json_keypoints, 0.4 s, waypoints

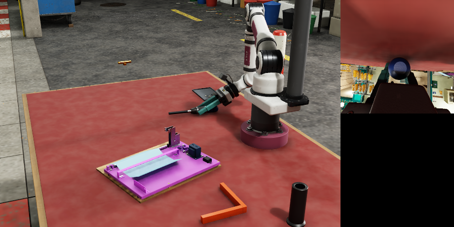R 120 -308 775, 87 -11 -47, 12 99 0, 30. Camera 795 1218 1456, -31 -87 -38, -94 34 -2
{"arm": {"points": [14.7, -294.7, 831.7, 116.6, -332.3, 774.9, 122.6, -283.0, 774.7]}}

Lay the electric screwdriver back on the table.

{"arm": {"points": [14.8, -294.8, 830.9, 115.7, -339.7, 774.0, 123.5, -275.6, 773.7]}}
